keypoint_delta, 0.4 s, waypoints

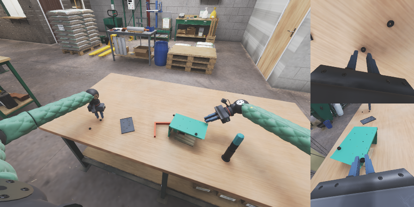R 334 606 583, -86 50 -2, -3 0 100, 15. L -435 720 724, 0 100 -1, -100 0 -1, 26. Base. Camera 753, 0 63 78, 100 0 0

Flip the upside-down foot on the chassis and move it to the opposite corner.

R492500500500500504500500496 L500500500 B500500500
